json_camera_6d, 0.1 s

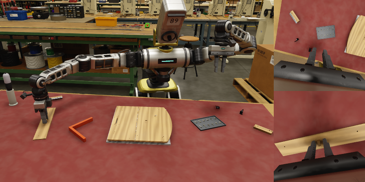R -468 146 1133, -1 91 42, -17 -42 89, 24. L 414 -106 1114, -1 97 22, -100 -2 3, 21. Base. Camera 628, 0 -91 -42
{"right": {"position": [-0.468, 0.146, 1.133], "rotation": [-0.985, 0.068, -0.159, -0.173, -0.417, 0.892], "gripper": 0.024}, "left": {"position": [0.414, -0.106, 1.114], "rotation": [-0.030, 0.222, -0.975, -0.999, -0.019, 0.026], "gripper": 0.021}, "base": [0.000, 0.000, 0.000]}

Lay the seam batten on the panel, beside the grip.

{"right": {"position": [-0.468, 0.146, 1.133], "rotation": [-0.985, 0.067, -0.159, -0.173, -0.417, 0.892], "gripper": 0.021}, "left": {"position": [0.414, -0.106, 1.114], "rotation": [-0.030, 0.222, -0.975, -0.999, -0.019, 0.026], "gripper": 0.022}, "base": [0.000, 0.000, 0.000]}
